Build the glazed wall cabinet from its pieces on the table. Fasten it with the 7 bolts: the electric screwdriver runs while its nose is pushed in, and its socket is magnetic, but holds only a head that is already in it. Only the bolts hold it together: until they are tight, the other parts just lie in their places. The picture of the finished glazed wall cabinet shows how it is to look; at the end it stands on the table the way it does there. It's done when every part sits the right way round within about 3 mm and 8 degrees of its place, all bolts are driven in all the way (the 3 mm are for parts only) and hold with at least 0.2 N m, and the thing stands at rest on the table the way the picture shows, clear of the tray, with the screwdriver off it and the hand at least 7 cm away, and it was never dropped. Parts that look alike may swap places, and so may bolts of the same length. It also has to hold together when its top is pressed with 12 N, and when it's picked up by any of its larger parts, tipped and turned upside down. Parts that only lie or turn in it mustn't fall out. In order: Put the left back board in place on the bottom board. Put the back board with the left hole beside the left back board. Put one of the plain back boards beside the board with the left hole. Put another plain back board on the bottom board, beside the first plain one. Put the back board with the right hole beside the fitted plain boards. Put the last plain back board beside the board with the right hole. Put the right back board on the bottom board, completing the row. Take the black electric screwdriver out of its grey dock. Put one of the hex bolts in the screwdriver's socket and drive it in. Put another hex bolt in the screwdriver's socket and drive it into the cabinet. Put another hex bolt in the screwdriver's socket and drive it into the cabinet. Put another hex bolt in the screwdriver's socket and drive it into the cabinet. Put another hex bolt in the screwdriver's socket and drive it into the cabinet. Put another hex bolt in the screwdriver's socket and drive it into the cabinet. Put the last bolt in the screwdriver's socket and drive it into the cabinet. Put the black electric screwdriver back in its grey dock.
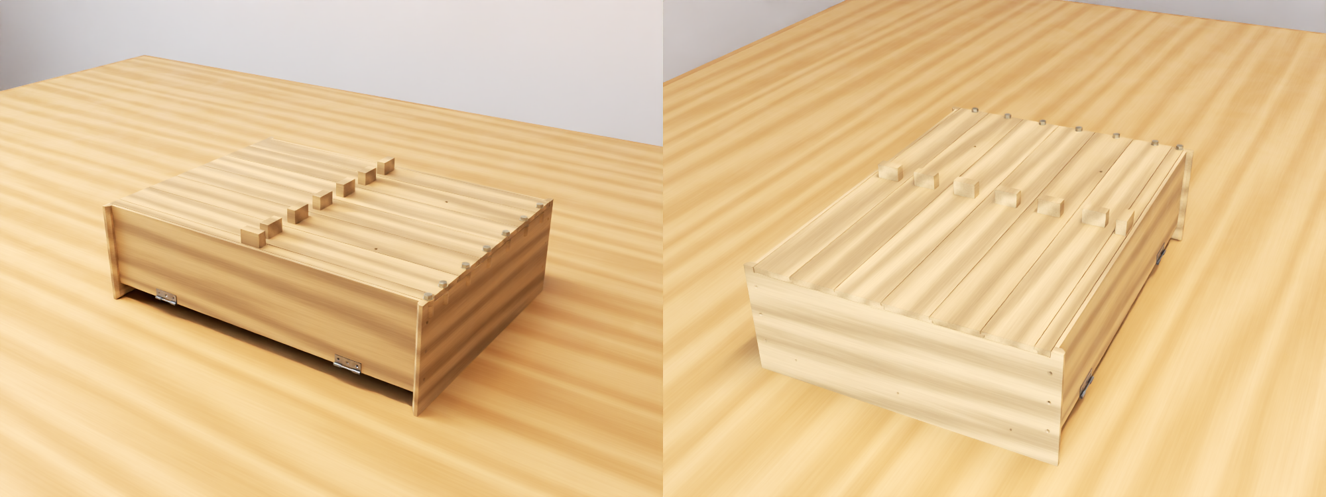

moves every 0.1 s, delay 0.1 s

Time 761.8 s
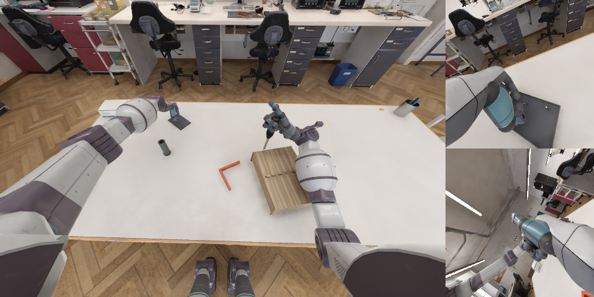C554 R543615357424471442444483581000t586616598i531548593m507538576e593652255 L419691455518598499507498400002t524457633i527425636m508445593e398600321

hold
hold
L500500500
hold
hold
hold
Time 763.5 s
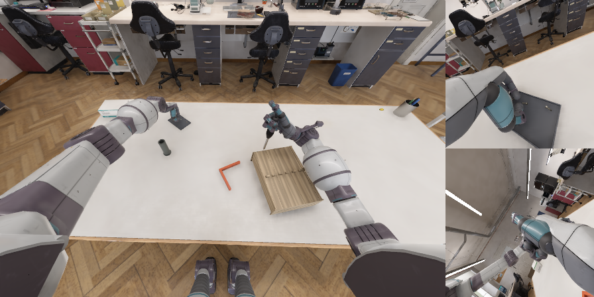C554 R543614357424471442444483581000t586616598i531548593m507538576e617639256 L419692455518598500507498400002t524457633i527425636m508445593e399600322

Re522483504
hold
hold
hold
hold
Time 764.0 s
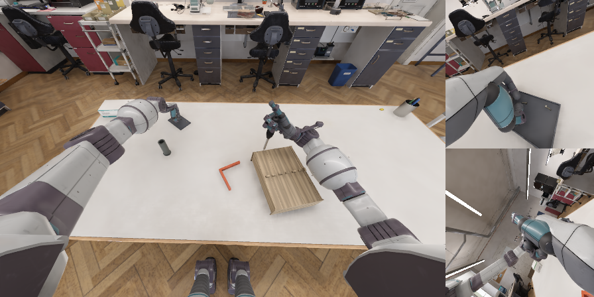C554 R543614356424471442445483581000t586616598i531548593m507538576e622635256 L420692455518598500507498400002t524457633i527425636m508445593e399600321

hold
hold
hold
hold
hold
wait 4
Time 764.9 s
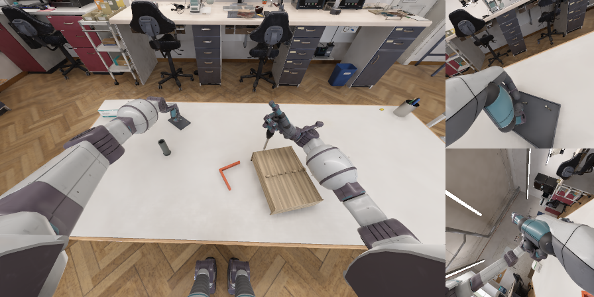C554 R543614356424471442445483581000t586616598i531548593m507538576e622635256 L419692455518598500507498400002t524457633i527425636m508445593e399600321

hold
hold
hold
hold
hold
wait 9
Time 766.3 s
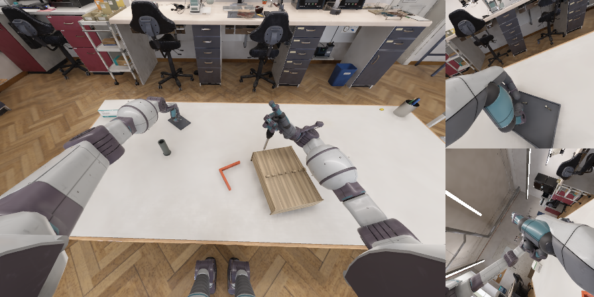C554 R543614356424471442445483581000t586616598i531548593m507538576e622635256 L419692455518598500507498400002t524457633i527425636m508445593e399600321

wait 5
R499500499
R498503499
R498505499e492507498
R499504499
R500503500e491507498
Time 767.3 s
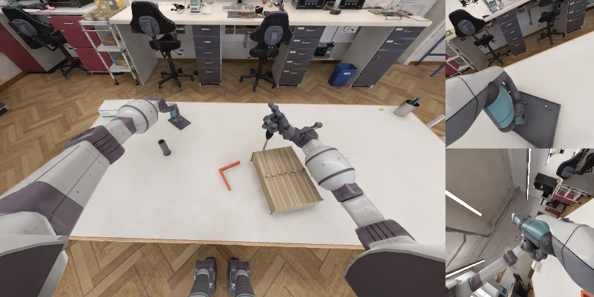C554 R542616356424471442445483582000t586616598i531548593m507538576e620637256 L420692455518598500507498400002t524457633i527425636m508445593e399600321

R500500500
Ri500500495
hold
R500500500
hold
hold
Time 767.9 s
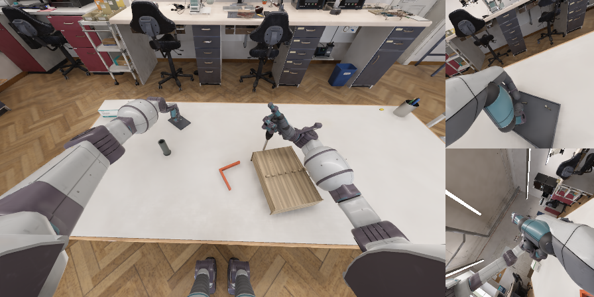C554 R542616356424472442444483581000t586616598i531548593m507538576e618638256 L419692455518598500507498400002t524457633i527425636m508445593e399600322

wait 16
R500499500
R500498500e495504499
hold
R499498500e490508499
R499499500
R499501499
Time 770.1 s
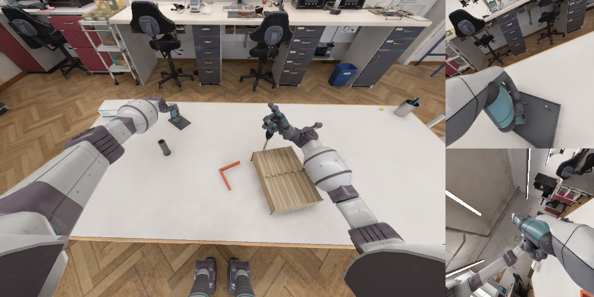C554 R542616356424471442445483581000t586616598i531548592m507538576e615640255 L419692455518598500507498400002t524457633i527425636m508445593e399600321

R501502500
R501501500
hold
hold
hold
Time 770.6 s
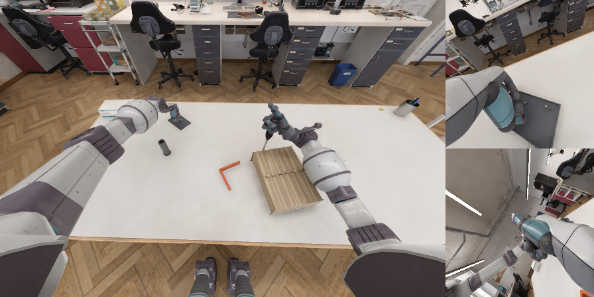C554 R542616356424472442444483581000t586616598i531548592m507538576e615640255 L419692455518598500507498400002t524457633i527425636m508445593e399600321

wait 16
R500499500
hold
R500498500
R501498501
R501499501
R500502500
hold
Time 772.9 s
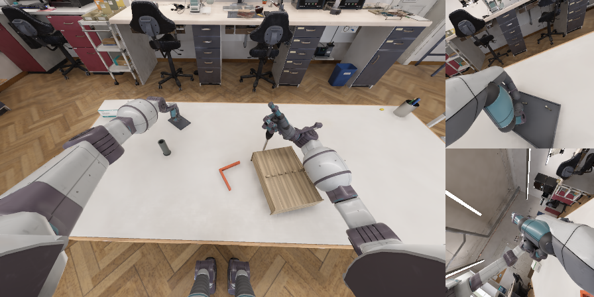C554 R542616356424471442445483581000t586616598i531548592m507538576e615640255 L419692455518598500507498400002t524457633i527425636m508445593e399600321

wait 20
R501500501
R501499501
R501498501
R500497500
R499498499
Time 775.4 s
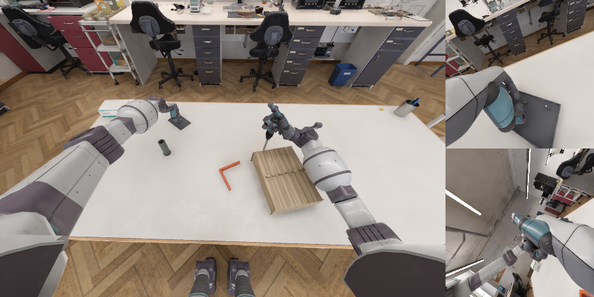C554 R542616356424471442444483581000t586616598i531548592m507538576e615640255 L419692454518598500507498400002t524457633i527425636m508445593e399600321

R499500499
R499502499
hold
hold
hold
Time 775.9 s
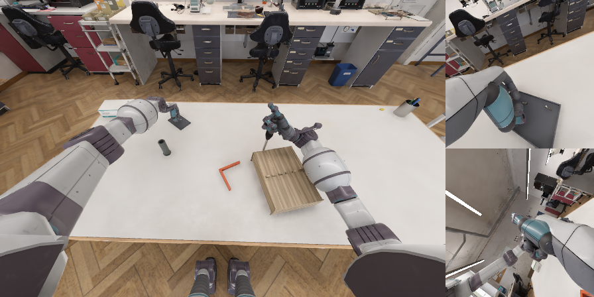C554 R542616356424471442445483581000t586616598i531548592m507538576e615640255 L419692455518598500507498400002t524457633i527425636m508445593e399600321

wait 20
R500500500
R501501500
R500502500
R500503500
hold
R500502499
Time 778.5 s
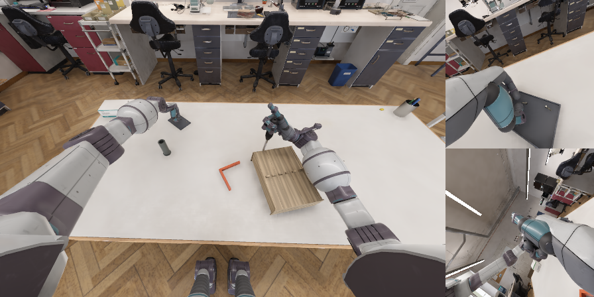C554 R542618356424471442445483581000t586616598i531548592m507538576e614641255 L419692455518598500507498400002t524457633i527425636m508445593e399600321

R499501499
hold
hold
hold
hold
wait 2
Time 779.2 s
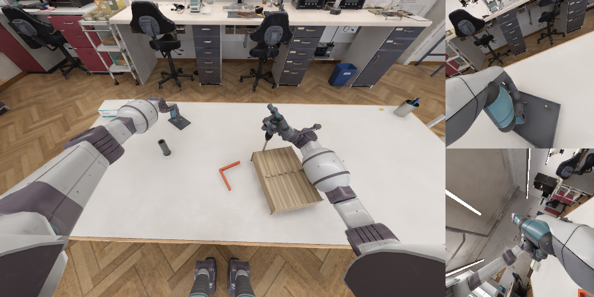C554 R542618356424472442444483581000t586616598i531548592m507538576e614641255 L419692455518598500507498400002t524457633i527425636m508445593e399600321

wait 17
R500502500
R500503500
R500503500500500501500
R500503500499500501500
hold
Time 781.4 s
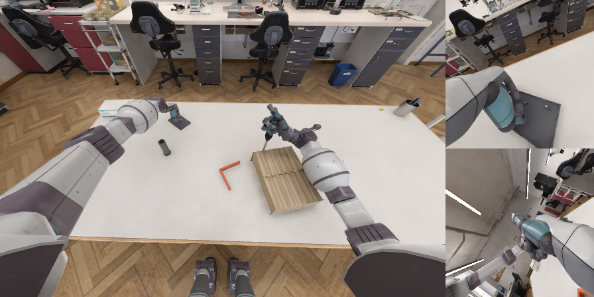C554 R542618356424472442445482581000t586616598i531548592m507538576e614641255 L419692455518598500507498400002t524457633i527425636m508445593e399601321

R500503501499500501500
R500503501499500502500
R500503501498500502500
hold
R500503500
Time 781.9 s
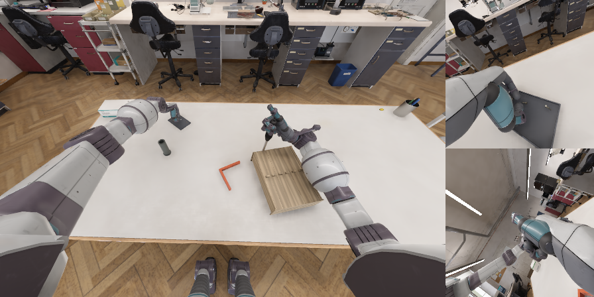C554 R542619356424471442445483581000t586616598i531548592m507538576e614641255 L420692455518598500507498400002t524457633i527425636m508445593e399601321

hold
hold
R500503501
hold
hold
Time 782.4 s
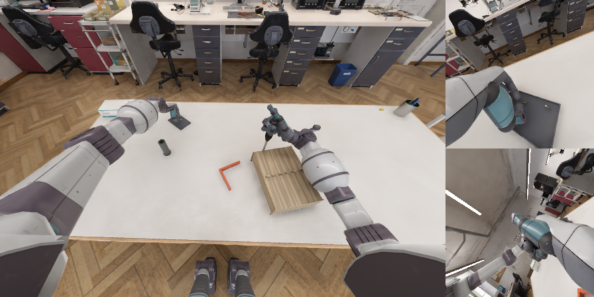C554 R542619356424471442445483581000t586616598i531548592m507538576e614641255 L420692455518598500507498400002t524457633i527425636m508445593e399600321

R500504500
hold
hold
hold
hold
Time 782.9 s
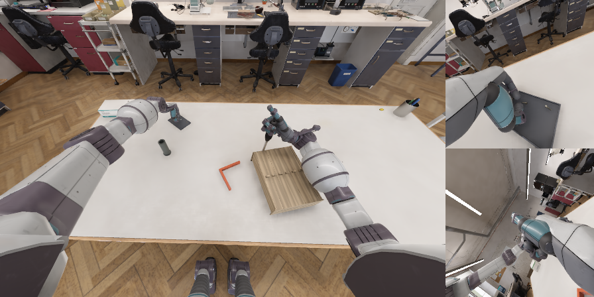C554 R542619356424471442445482581000t586616598i531548592m507538576e614641255 L419692455518598500507498400002t524457633i527425636m508445593e399600322

hold
R500503501
R500504501
hold
hold
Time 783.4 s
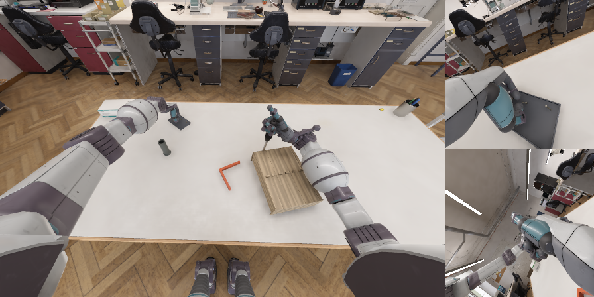C554 R542620356424471442445483581000t586616598i531548592m507538576e614641255 L420692455518598500507498400002t524457633i527425636m508445593e399600322

hold
hold
hold
hold
R500504501
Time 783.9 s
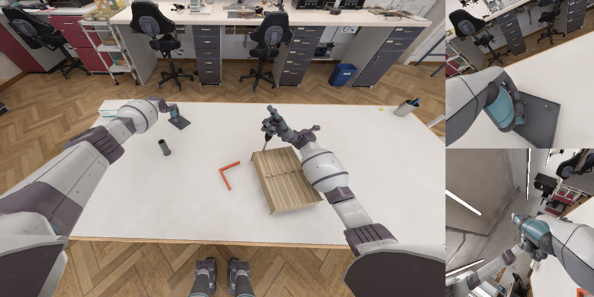C554 R542620356424471442445483581000t586616598i531548592m507538576e614641255 L420692455518598500507498400002t524457633i527425636m508445593e399600321

hold
hold
hold
hold
R501504500
